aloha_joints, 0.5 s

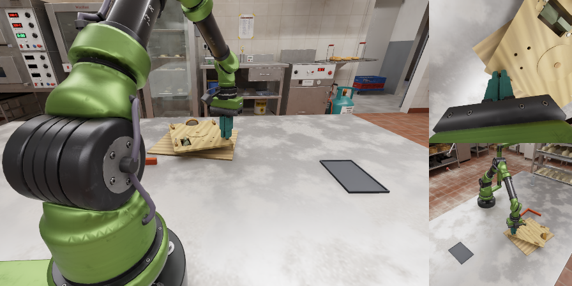R joints 14 38 -10 90 -9 62 -11, 441 -179 58, 0 0 -100, 55 83 0, 6. Camera -174 -122 314, 90 -2 -43, -3 -100 -1
[0.253, 0.671, -0.183, 1.563, -0.151, 1.074, -0.186, 0.07]

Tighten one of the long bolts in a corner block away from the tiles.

[0.113, 0.701, -0.370, 1.556, -0.011, 1.096, 0.477, 0.06]
